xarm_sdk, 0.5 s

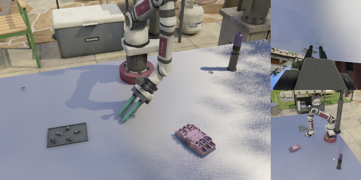R 301 -140 24, 18 -73 -66, 93 34 -12, 22. Camera 1089 -298 744, -78 21 -59, 27 96 -1
arm.set_servo_cartesian([300.7, -140.1, 24.0, -169.6, 47.8, 117.9])
arm.set_gripper_position(233)

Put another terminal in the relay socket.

arm.set_servo_cartesian([300.4, -141.0, 18.4, -169.8, 47.7, 117.7])
arm.set_gripper_position(208)
